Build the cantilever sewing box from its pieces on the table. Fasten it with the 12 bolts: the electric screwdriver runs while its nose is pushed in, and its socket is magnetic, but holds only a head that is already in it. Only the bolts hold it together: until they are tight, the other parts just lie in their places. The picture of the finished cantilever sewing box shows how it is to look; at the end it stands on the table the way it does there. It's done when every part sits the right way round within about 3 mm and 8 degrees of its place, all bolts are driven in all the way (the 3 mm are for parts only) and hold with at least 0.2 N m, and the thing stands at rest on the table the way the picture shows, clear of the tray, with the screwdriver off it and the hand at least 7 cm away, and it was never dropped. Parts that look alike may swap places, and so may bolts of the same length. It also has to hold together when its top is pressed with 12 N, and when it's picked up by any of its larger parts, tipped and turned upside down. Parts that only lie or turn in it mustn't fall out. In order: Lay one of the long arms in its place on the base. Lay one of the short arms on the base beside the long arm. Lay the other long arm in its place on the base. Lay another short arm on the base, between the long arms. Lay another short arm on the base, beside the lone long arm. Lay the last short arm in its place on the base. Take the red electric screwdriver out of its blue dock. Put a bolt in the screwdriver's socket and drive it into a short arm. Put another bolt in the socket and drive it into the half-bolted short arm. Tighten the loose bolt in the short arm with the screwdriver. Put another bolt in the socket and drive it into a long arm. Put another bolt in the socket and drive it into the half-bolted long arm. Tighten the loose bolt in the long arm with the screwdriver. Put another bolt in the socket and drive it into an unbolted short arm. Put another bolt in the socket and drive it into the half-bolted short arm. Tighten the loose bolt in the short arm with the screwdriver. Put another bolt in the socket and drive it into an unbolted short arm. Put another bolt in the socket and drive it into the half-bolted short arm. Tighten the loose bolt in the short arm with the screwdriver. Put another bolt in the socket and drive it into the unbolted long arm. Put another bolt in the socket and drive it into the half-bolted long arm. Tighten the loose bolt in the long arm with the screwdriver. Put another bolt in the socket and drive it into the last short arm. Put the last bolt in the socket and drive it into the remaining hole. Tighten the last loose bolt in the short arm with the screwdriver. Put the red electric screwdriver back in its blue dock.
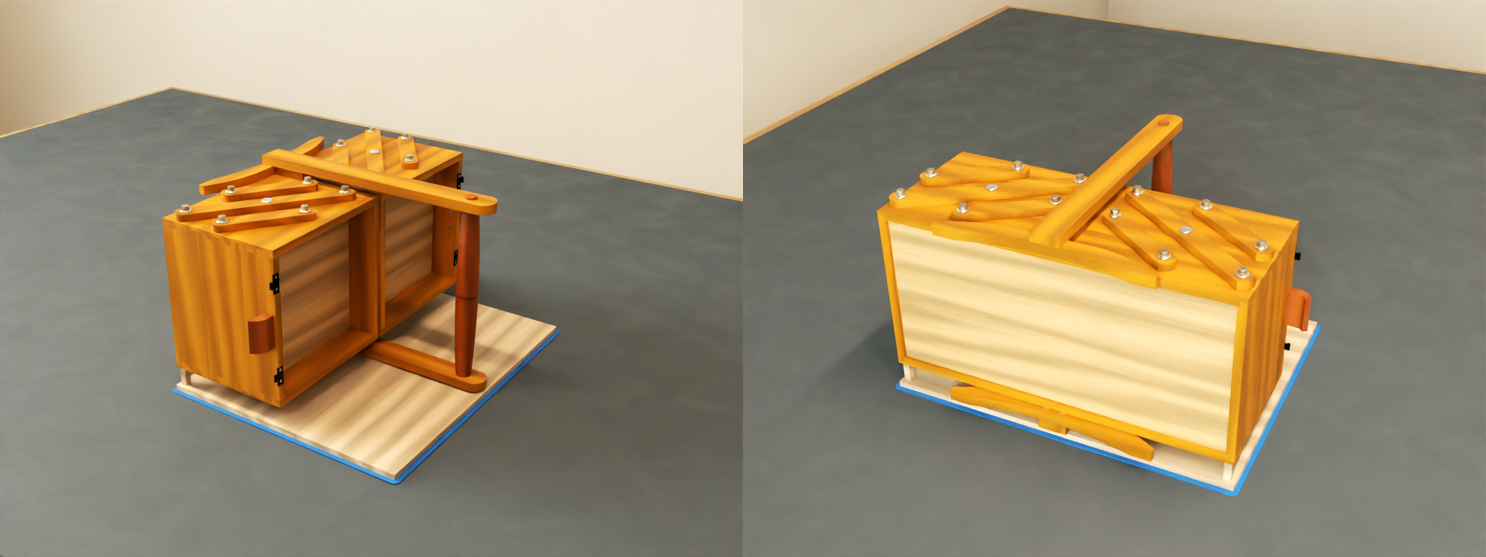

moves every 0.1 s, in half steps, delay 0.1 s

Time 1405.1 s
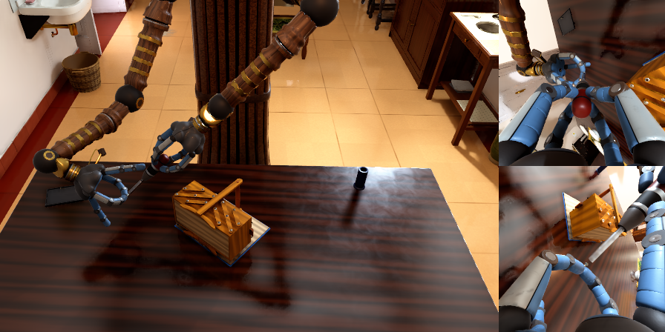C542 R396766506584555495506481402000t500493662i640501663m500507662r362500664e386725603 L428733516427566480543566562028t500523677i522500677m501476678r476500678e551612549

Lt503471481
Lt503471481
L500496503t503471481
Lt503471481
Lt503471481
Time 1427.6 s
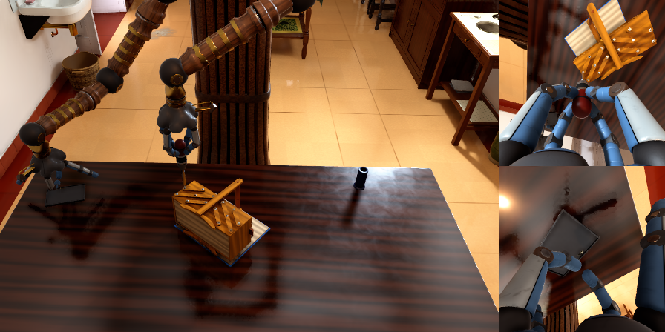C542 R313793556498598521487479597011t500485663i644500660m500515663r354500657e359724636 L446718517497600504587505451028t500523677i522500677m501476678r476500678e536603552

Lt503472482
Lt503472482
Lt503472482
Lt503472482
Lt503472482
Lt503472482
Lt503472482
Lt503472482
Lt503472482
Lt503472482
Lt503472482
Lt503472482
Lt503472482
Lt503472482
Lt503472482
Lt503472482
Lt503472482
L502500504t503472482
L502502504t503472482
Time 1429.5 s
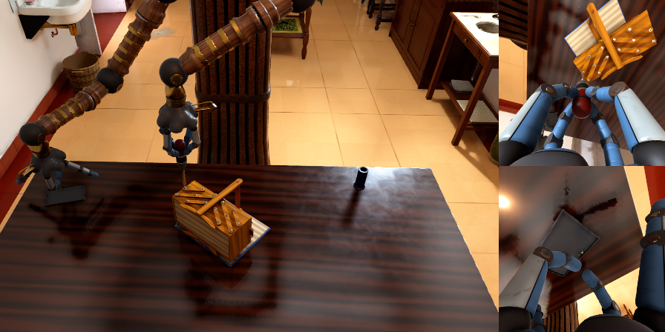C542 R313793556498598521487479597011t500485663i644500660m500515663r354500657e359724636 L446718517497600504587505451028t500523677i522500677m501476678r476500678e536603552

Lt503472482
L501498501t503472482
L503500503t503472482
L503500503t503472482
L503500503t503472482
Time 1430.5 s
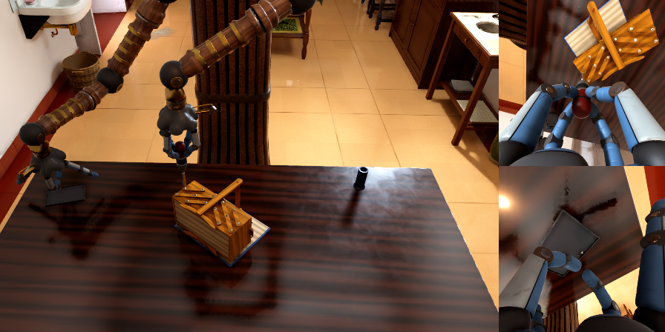C542 R313793556498598521487479597011t500485663i644500660m500515663r354500657e359724636 L446721517497600504587505451028t500523677i522500677m500476678r476500678e535605551

L503500503t503472482m500543468
L502500504t503472482
Lt503472482
Lt503472482m500542469
Lt503472482
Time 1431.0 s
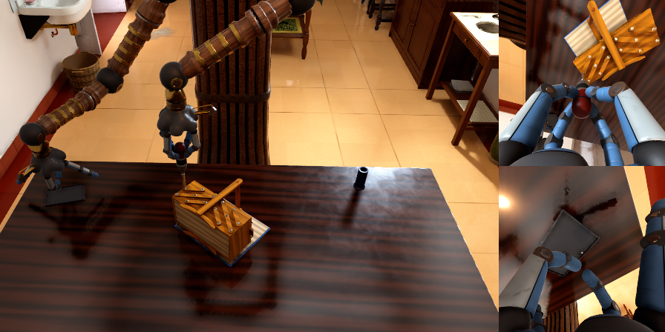C542 R313793556498598521487479597011t500485663i644500660m500515663r354500657e359724636 L446722518497600504587505451028t500523677i522500677m500476678r476500678e535605551

Lt503472482i461500472
Lt503473482
Lt503473482m501543468
Lt503472482
Lt503472482
Lt503472482i462499473
Lt503473482m500542469
Lt503473483
Lt503473482i461499472
Lt503473482m500543468
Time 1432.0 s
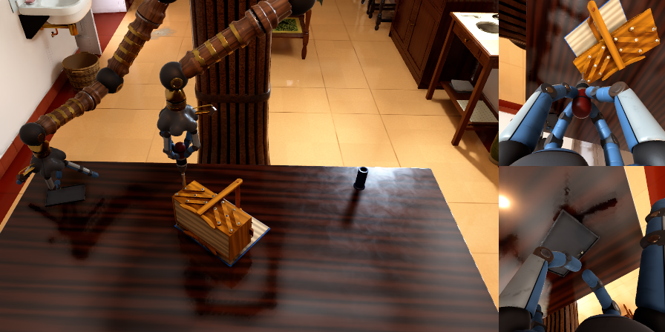C542 R313793556498598521487479597011t500485663i644500660m500515663r354500657e359724636 L446722518497600504587505451028t500523677i522500677m501476678r476500678e535605551

Lt503473482
Lt503473482
Lt503473482m500542469
Lt503473482
Lt503473482
Lt503473482i461500472
Lt503473483
Lt503473482
Lt503473482m500543468
Lt503473482
Lt503473482
Lt503473483m500542469
Lt503473483
Lt503473482
Lt503473482m500543468
Lt503473482
Lt503473482
L501496501t503473483m500542469
L501492501t503473483
L503490503t503473483m501543468
Lt503473483
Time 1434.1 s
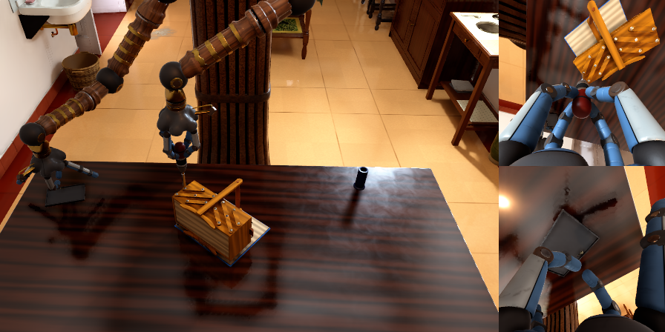C542 R313793556498598521487479597011t500485663i644500660m500515663r354500657e359724636 L446721517497600504587505451028t500523677i522500677m500476678r476500678e535605551

L503494503t503473482
Lt503473482m500543468
Lt503473482
Lt503473482
Lt503473482i461499472
Lt503473482
Lt503473482
Lt503473482
Lt503473482
Lt503473483
Lt503473483
Lt503473483
Lt503473483
Lt503473483
Lt503473483
Lt503473483
Lt503473483
Lt503473483
Lt503473483
Lt503473483
Lt503473483
Lt503473483
Lt503473483
Lt503473483
Lt503473483
Lt503473483
Lt503473483
Lt503473483
Lt503473483
Lt503473483
Lt503473483
Lt503473482
Lt503473482
Lt503473483
L504500501t503473483
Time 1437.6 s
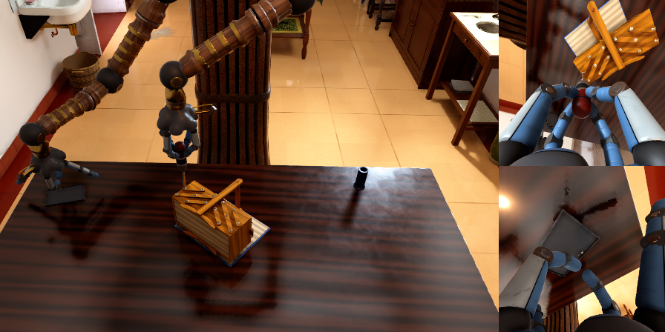C542 R313793556498598521487479597011t500485663i644500660m500515663r354500657e359724636 L446721518497600504587505451028t500523677i522500677m501476678r476500678e535604551

L504504501t503473483
Lt503473483
Lt503473482m500542469
Lt503473483
Lt503473483
Lt503473483
Lt503473483
Lt503473483
Lt503473483
Lt503473483
Lt503473483
Lt503473483
Lt503473483
Lt503473483
Lt503473483
Lt503473483
Lt503473483
Lt503473483
Lt503473483
Lt503473483
Lt503473483
Lt503473483
Lt503473483
Lt503473483
Lt503473483
Lt503473483
Lt503473483
Lt503473483
Lt503473483
Lt503473483
L501496501t503473483
L500492503t503473483
L500490503t503473482i461499471m501543468
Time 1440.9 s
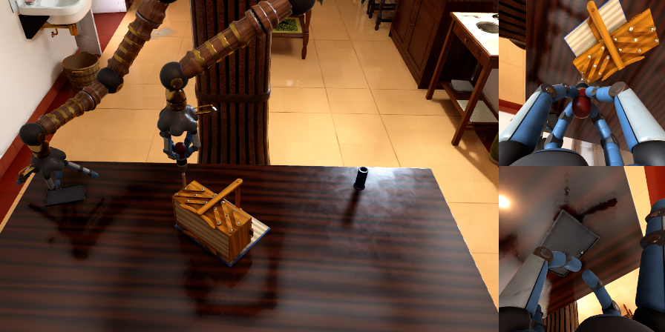C542 R313793556498598521487479597011t500485663i644500660m500515663r354500657e359724636 L446721517497600504587505451028t500523677i522500677m500476678r476500678e535605551

Lt503473483
Lt503473482
Lt503473483i461499472m500542469
Lt503473483
L503496503t503473482
Lt503473483i460499471m501543468
Lt503473483
Lt503473483i461499472
Lt503473483m500542469
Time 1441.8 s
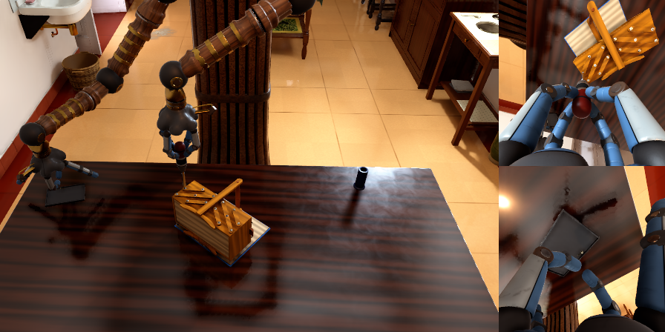C542 R313793556498598521487479597011t500485663i644500660m500515663r354500657e359724636 L446721517497600504587505451028t500523677i522500677m500476678r476500678e535605551

Lt503473483
Lt503473482i461499471
Lt503473483m501543468
Lt503473483
Lt503473483m501542469
Lt503473483
Lt503473483
Lt503473482m500543468
Lt503473482
Lt503473483m500542469
Lt503473483
Lt503473483
Lt503473483m501543468
Lt503473483
Lt503473483m501542469
Lt503473483
Lt503473483
Lt503473482m501543468
Lt503473482
Lt503473483m501542469
L503500503t503473483i461500472
L503504503t503473483
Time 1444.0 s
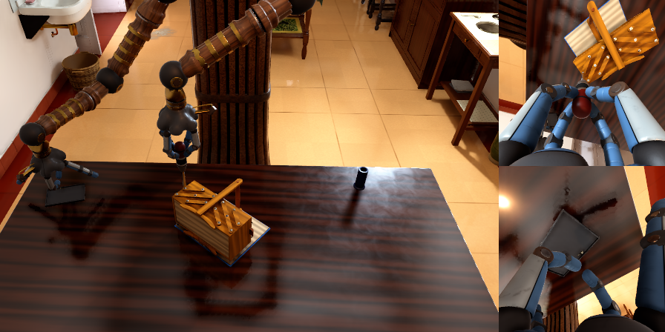C542 R313793556498598521487479597011t500485663i644500660m500515663r354500657e359724636 L446721517497600504587505451028t500523677i522500677m501476678r476500678e535605551

L503504503t503473483m500543468
Lt503473483
Lt503473483
Lt503473483m500542469
Lt503473483
Lt503473483i461499472
Lt503473483
Lt503473483
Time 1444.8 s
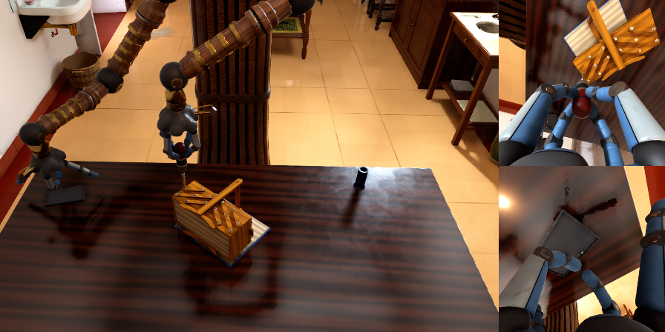C542 R313793556498598521487479597011t500485663i644500660m500515663r354500657e359724636 L446722517497600504587505451028t500523677i522500677m500476678r476500678e535605551

Lt503473483
Lt503473483
Lt503473483
Lt503473483
Lt503473483
Lt503473483
Lt503473483
Lt503473483
Lt503473483
Lt503473483
Lt503473483
Lt503473483
Lt503473483m501542469
Lt503473483
Lt503473483
Lt503473483
Lt503473483
Lt503473483
Lt503473483
Lt503473483
Lt503473483
Lt503473483
L503500503t503473483
L503502503t503473483
Lt503473483
Lt503473483
L501502501t503473483
Lt503473483
Lt503473483
Lt503473483
L503502503t503473483
Lt503473483
Lt503473483
Lt503473483
L503504503t503473483
Lt503473483
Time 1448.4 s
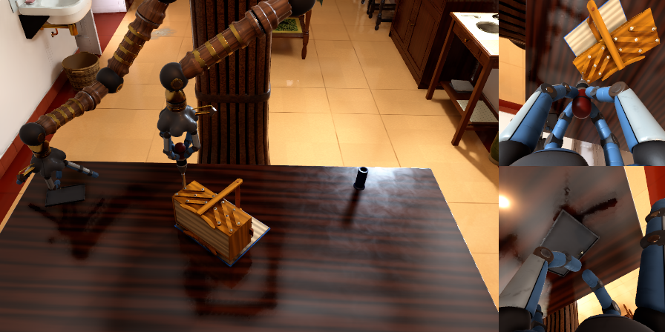C542 R313793556498598521487479597011t500485663i644500660m500515663r354500657e359724636 L446722517497600504587505451028t500523677i522500677m501476678r476500678e535605551

Lt503473483
Lt503473483
Lt503473483
Lt503473483
L503504503t503473483m500542469
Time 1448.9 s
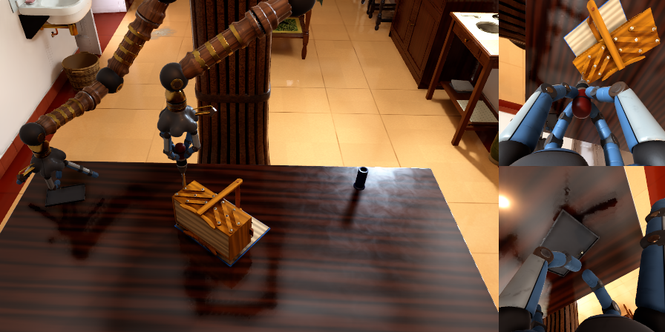C542 R313793556498598521487479597011t500485663i644500660m500515663r354500657e359724636 L446722517497600504587505451028t500523677i522500677m501476678r476500678e535605551

Lt503473483
Lt503473483
Lt503473483
Lt503473483
Lt503473483i461500471
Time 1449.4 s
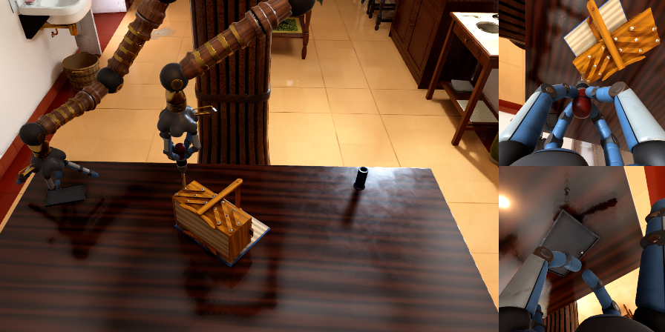C542 R313793556498598521487479597011t500485663i644500660m500515663r354500657e359724636 L446722517497600504587505451028t500523677i522500677m500476678r476500678e535606551

Lt503473483
L502504504t503473483i461500472
Lt503473483
L503504503t503473483
Lt503473483
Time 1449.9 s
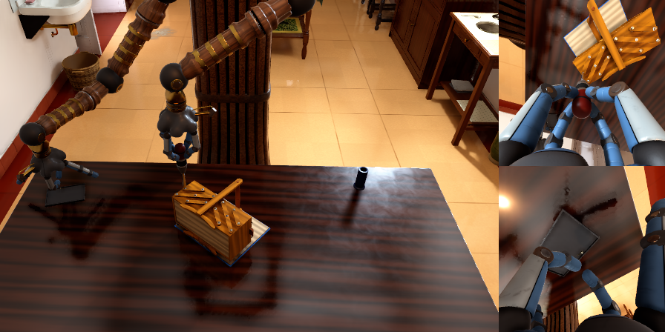C542 R313793556498598521487479597011t500485663i644500660m500515663r354500657e359724636 L446722517497600504587505451028t500523677i522500677m500476678r476500678e535606551

L503504503t503473483
Lt503473483
Lt503473483
L503504503t503473483m501542469
Lt503473483
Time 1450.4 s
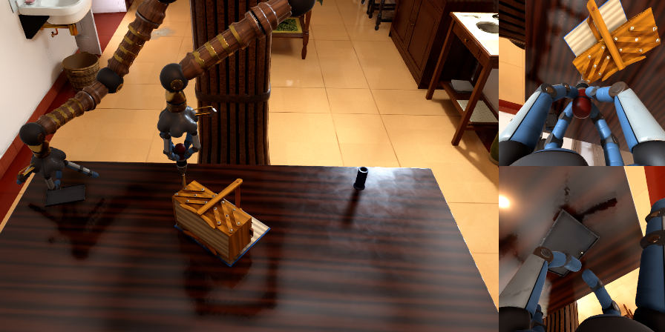C542 R313793556498598521487479597011t500485663i644500660m500515663r354500657e359724636 L446723517497600504587505451028t500523677i522500677m500476678r476500678e535606551

Lt503473483i462500472
Lt503473483
Lt503473483
Lt503473483
Lt503473483
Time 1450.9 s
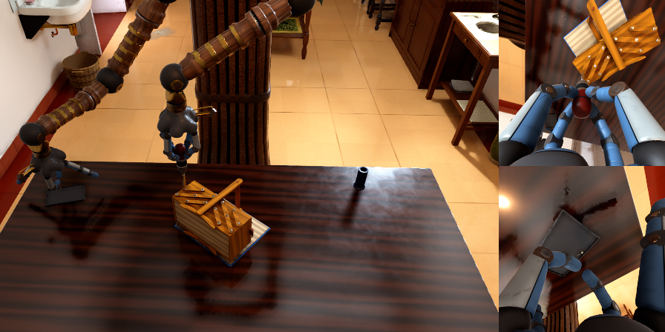C542 R313793556498598521487479597011t500485663i644500660m500515663r354500657e359724636 L446723517497600504587505451028t500523677i522500677m500476678r476500678e535606551

Lt503473483
Lt503473483
Lt503473483
Lt503473483
Lt503473483
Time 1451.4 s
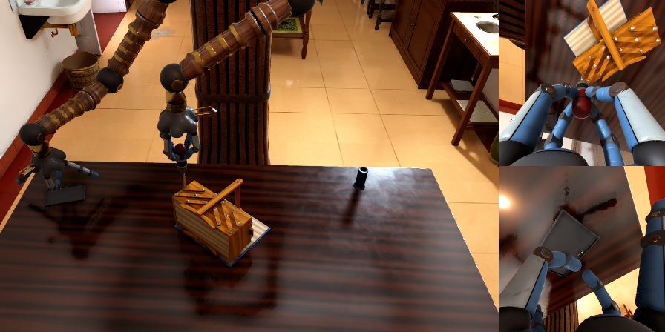C542 R313793556498598521487479597011t500485663i644500660m500515663r354500657e359724636 L446723517497600504587505451028t500523677i522500677m501476678r476500678e535606551

Lt503473483
Lt503473483
Lt503473483
Lt503473483
Lt503473483i462499473
Lt503473483
Lt503473483
Lt503473483
Lt503473483
Lt503473483
Lt503473483
Lt503473483
